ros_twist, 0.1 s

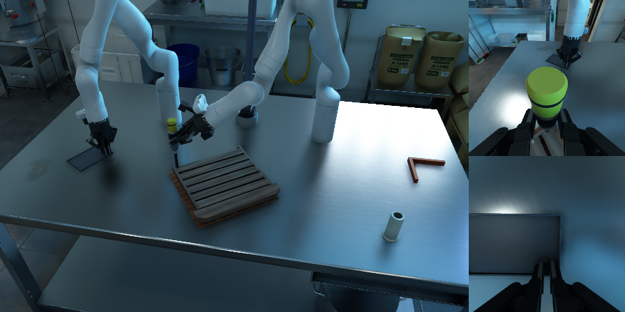R 339 -505 28, 0 0 -100, -89 46 0, 8. L 418 -173 179, 7 -81 -58, -100 -8 -1, 31. Camera 1415 218 914, -78 -15 -61, -19 98 0

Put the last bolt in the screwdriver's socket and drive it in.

right_twist: {linear: {x: 0.000, y: 0.000, z: 0.000}, angular: {x: 0.00, y: 0.00, z: 0.00}}
right_gripper: {position: 0.003}
left_twist: {linear: {x: -0.006, y: 0.003, z: -0.003}, angular: {x: 0.00, y: 0.00, z: 0.00}}
left_gripper: {position: 0.000}
